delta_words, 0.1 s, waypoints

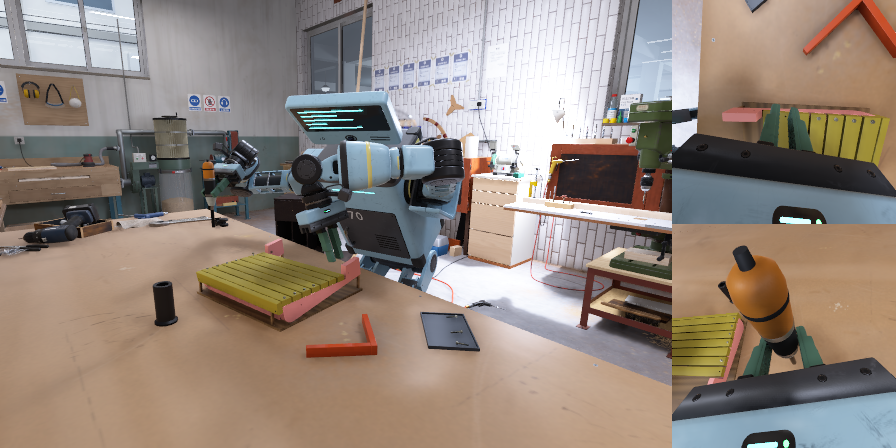R -402 166 1210, -41 57 -71, -87 0 50, 35. L -4 266 858, 29 95 -8, -76 18 -62, 13. Base. Camera 1153, 0 22 98, 100 0 0

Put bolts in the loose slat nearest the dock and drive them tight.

R right 1 up 1 tipaway 0 close 35 L right 41 down 4 near 33 tipnear 5 ccw 4 tipright 4 B499500500
